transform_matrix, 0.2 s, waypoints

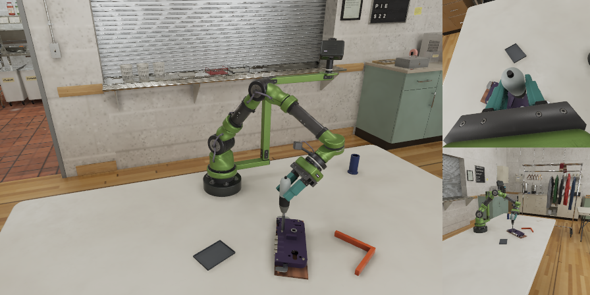R 394 90 185, 1 -76 -65, -100 0 -1, 38. Camera 1160 -344 725, -88 26 -40, 29 96 -2
matrix: -0.004 -1.000 0.008 0.394 -0.652 -0.003 -0.758 0.090 0.758 -0.008 -0.652 0.185; gripper: 0.038

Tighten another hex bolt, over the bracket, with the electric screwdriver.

matrix: -0.005 -1.000 0.008 0.393 -0.652 -0.003 -0.758 0.091 0.758 -0.008 -0.652 0.183; gripper: 0.027
